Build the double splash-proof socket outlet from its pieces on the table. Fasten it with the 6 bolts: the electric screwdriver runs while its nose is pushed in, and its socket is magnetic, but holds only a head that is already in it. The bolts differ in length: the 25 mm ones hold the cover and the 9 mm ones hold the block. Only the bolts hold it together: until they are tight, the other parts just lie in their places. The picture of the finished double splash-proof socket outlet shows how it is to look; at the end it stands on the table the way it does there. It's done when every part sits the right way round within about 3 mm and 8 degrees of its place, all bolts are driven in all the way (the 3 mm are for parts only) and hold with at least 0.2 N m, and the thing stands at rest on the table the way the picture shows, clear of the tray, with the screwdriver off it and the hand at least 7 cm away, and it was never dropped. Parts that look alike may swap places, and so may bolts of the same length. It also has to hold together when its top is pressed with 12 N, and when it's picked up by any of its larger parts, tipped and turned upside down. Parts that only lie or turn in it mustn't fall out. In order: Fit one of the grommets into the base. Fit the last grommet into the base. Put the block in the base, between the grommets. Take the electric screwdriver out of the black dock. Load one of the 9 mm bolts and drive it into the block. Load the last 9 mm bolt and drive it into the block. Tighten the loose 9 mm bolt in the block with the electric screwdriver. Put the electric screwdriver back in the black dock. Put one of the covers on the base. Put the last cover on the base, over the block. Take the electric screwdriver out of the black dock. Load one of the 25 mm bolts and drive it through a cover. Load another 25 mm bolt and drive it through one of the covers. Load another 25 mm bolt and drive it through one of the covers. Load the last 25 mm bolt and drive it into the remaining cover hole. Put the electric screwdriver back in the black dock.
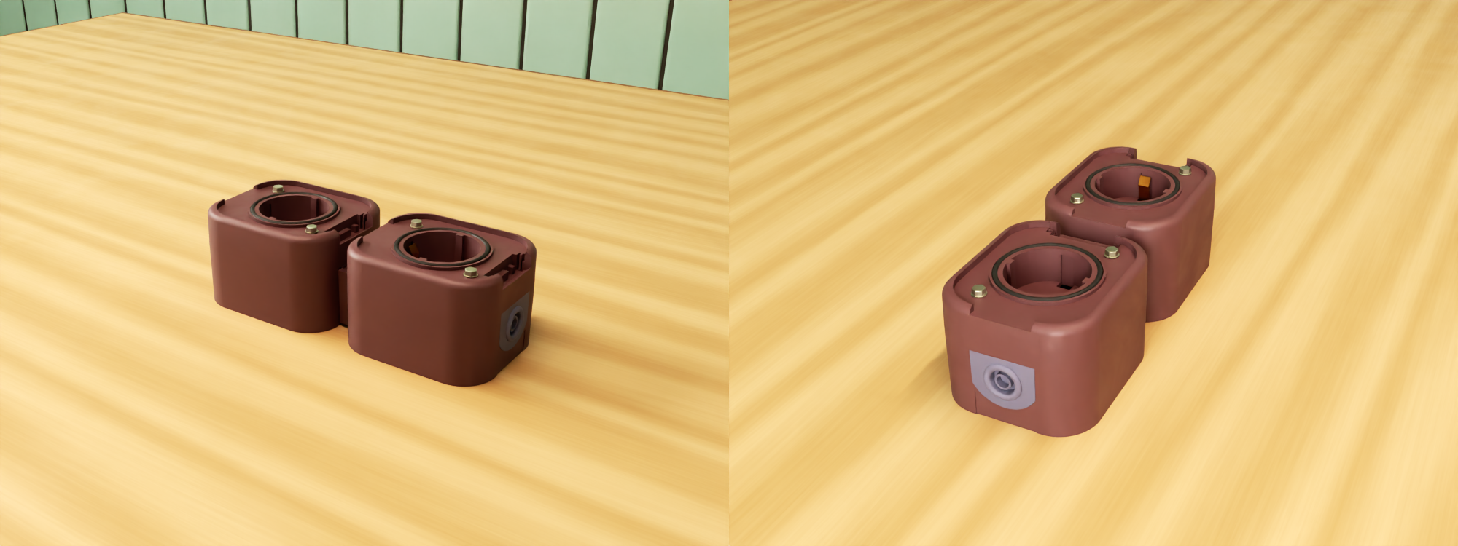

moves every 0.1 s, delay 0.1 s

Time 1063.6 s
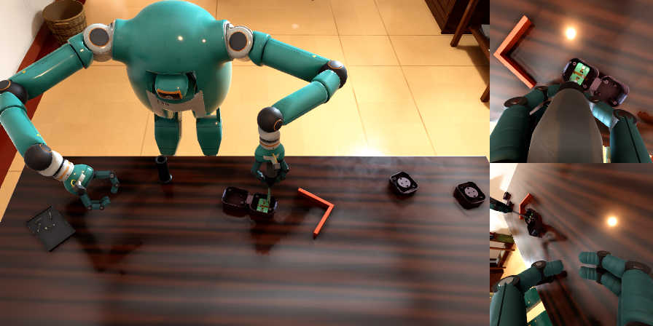C550 R401754432569572495440553440020t500481629i512518631m488518631e319712497 L519758454504599489402502481021t500520645i512477646m488488644e568705515

Lt500502500i500498500m500498500
Lt500502500m500498500
hold
hold
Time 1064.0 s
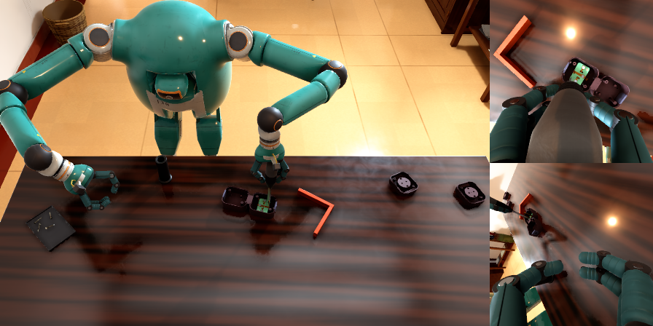C550 R401754432569572495440553440020t500481629i512518631m488518631e319712497 L519758454504599489402502481025t500522645i512475646m488486644e568705515

hold
hold
hold
hold
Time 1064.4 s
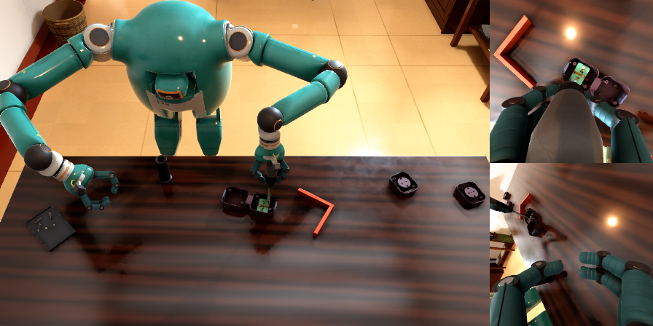C550 R401754432569572495440553440020t500481629i512518631m488518631e319712497 L519758454504599489402502481026t500523645i512475646m488485644e568705515

hold
hold
hold
hold
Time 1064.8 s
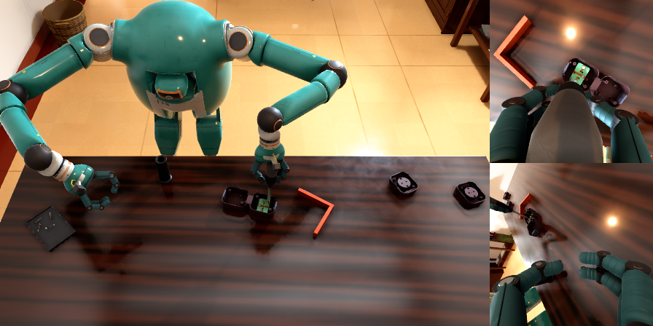C550 R401754432569572495440553440020t500481629i512518631m488518631e319712497 L519758454504599489402502481026t500523645i512475646m488485644e568705515

hold
hold
hold
hold
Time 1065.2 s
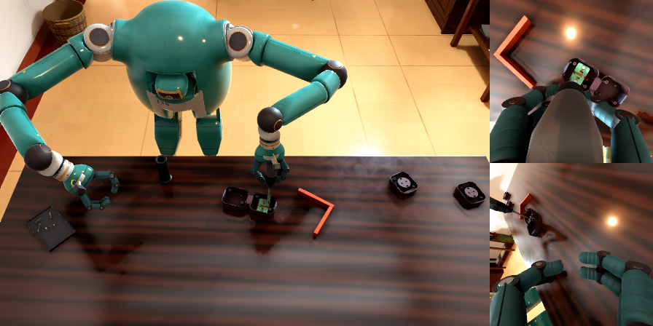C550 R401754432569572495440553440020t500481629i512518631m488518631e319712497 L519758454504599489402502481026t500523645i512475646m488485644e568705515

hold
hold
hold
hold
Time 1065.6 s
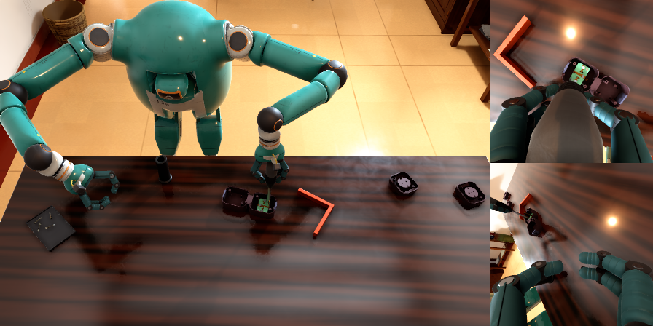C550 R401754432569572495440553440020t500481629i512518631m488518631e319712497 L519758454504599489402502481026t500523645i512475646m488485644e568705515

hold
hold
hold
hold
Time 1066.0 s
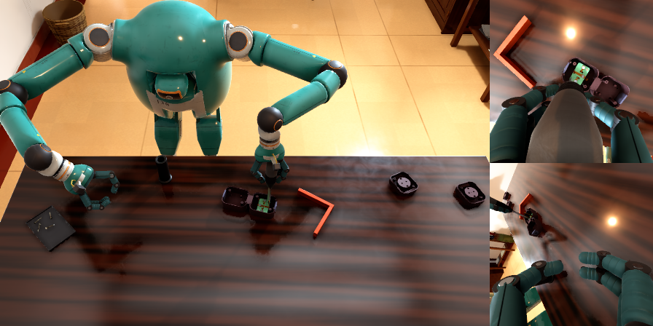C550 R401754432569572495440553440020t500481629i512518631m488518631e319712497 L519758454504599489402502481026t500523645i512475646m488485644e568705515

hold
hold
hold
hold
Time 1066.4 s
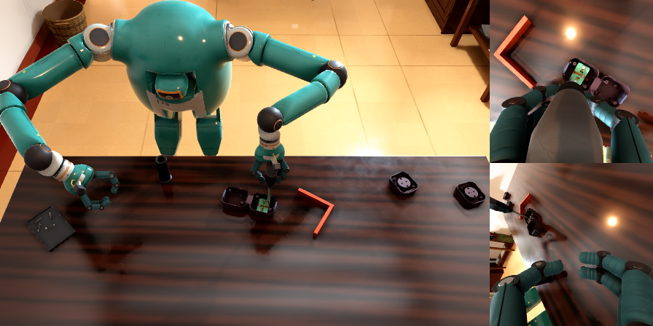C550 R401754432569572495440553440020t500481629i512518631m488518631e319712497 L519758454504599489402502481026t500523645i512475646m488485644e568705515

hold
hold
hold
hold
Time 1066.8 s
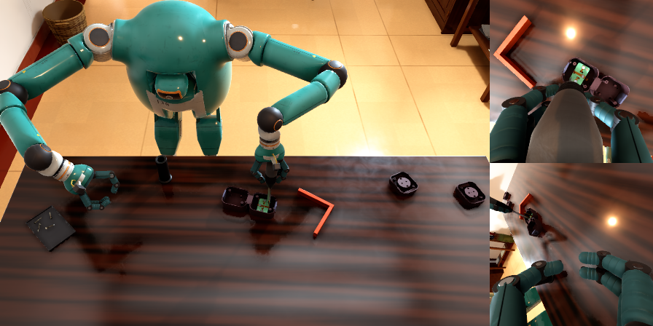C550 R401754432569572495440553440020t500481629i512518631m488518631e319712497 L519758454504599489402502481026t500523645i512475646m488485644e568705515

hold
hold
hold
hold
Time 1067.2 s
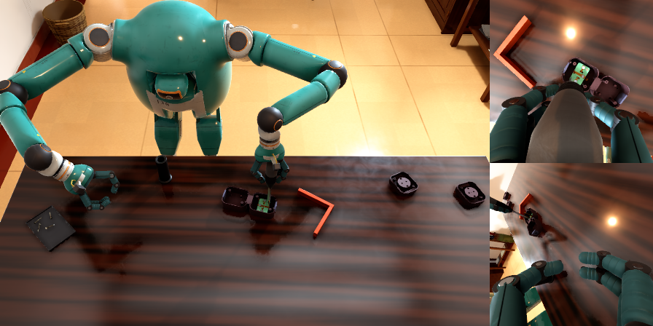C550 R401754432569572495440553440020t500481629i512518631m488518631e319712497 L519758454504599489402502481026t500523645i512475646m488485644e568705515

hold
hold
hold
hold
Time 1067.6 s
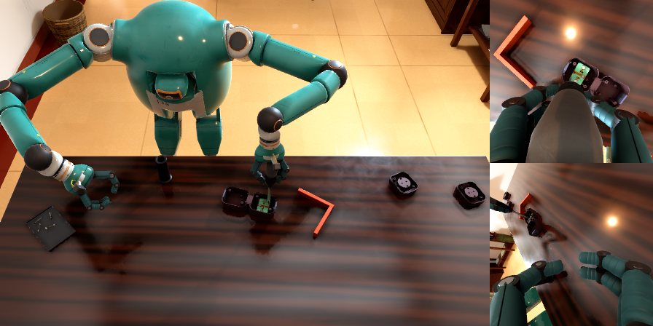C550 R401754432569572495440553440020t500481629i512518631m488518631e319712497 L519758454504599489402502481026t500523645i512475646m488485644e568705515

hold
hold
hold
hold
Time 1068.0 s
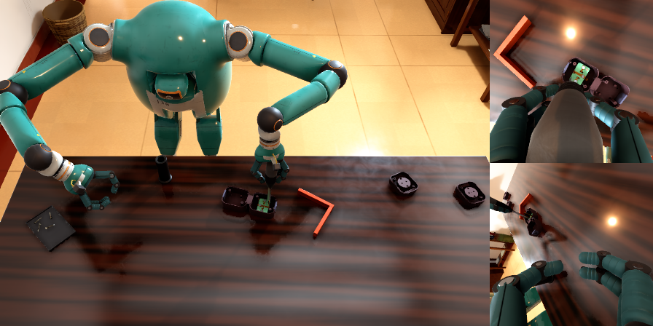C550 R401754432569572495440553440020t500481629i512518631m488518631e319712497 L519758454504599489402502481026t500523645i512475646m488485644e568705515

hold
hold
hold
hold
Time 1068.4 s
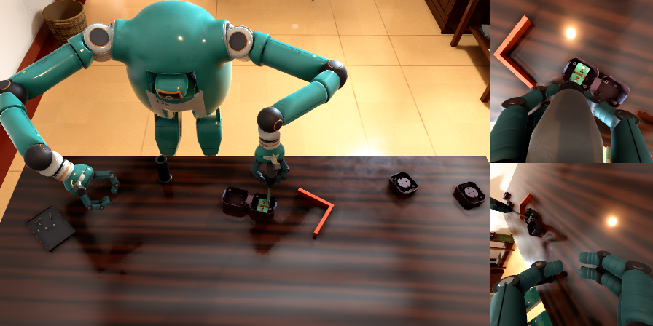C550 R401754432569572495440553440020t500481629i512518631m488518631e319712497 L519758454504599489402502481026t500523645i512475646m488485644e568705515

hold
hold
hold
hold
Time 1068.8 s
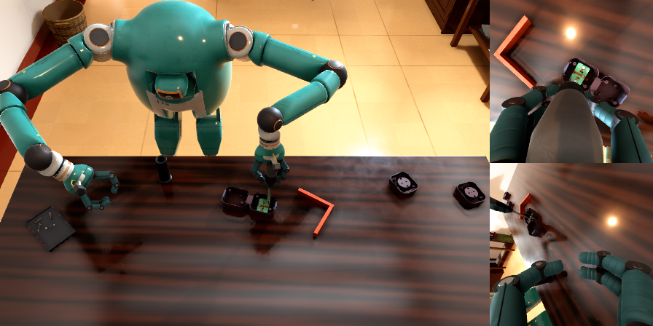C550 R401754432569572495440553440020t500481629i512518631m488518631e319712497 L519758454504599489402502481026t500523645i512475646m488485644e568705515

hold
hold
hold
hold
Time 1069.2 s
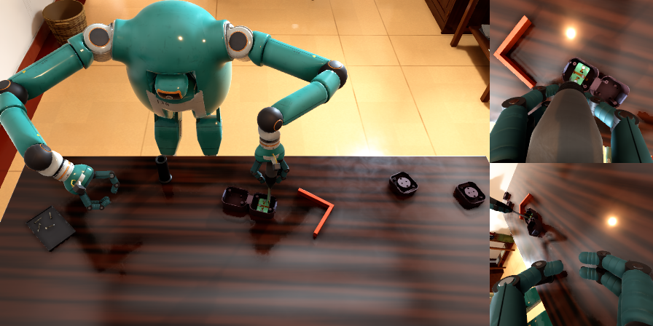C550 R401754432569572495440553440020t500481629i512518631m488518631e319712497 L519758454504599489402502481026t500523645i512475646m488485644e568705515

hold
hold
hold
hold
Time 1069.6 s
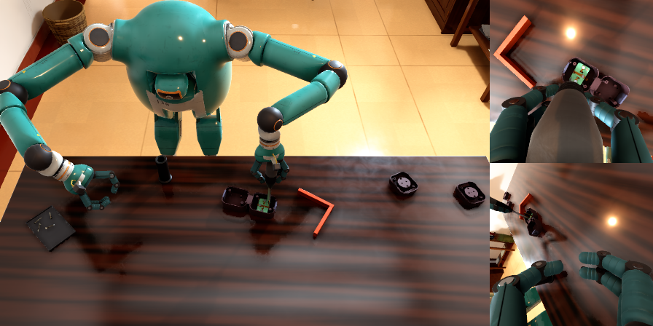C550 R401754432569572495440553440020t500481629i512518631m488518631e319712497 L519758454504599489402502481026t500523645i512475646m488485644e568705515

hold
hold
hold
hold
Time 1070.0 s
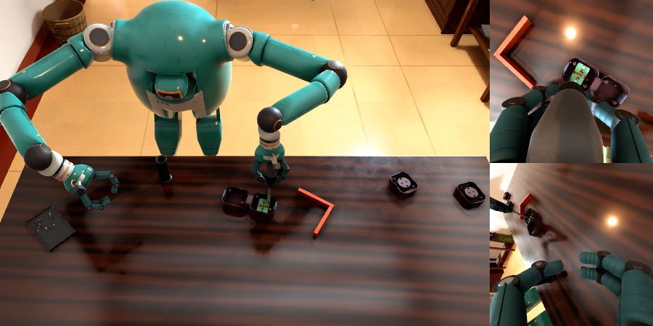C550 R401754432569572495440553440020t500481629i512518631m488518631e319712497 L519758454504599489402502481026t500523645i512475646m488485644e568705515

hold
hold
hold
hold
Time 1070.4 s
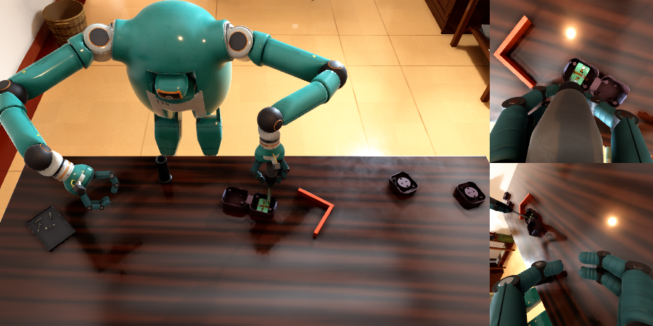C550 R401754432569572495440553440020t500481629i512518631m488518631e319712497 L519758454504599489402502481026t500523645i512475646m488485644e568705515

hold
hold
hold
hold
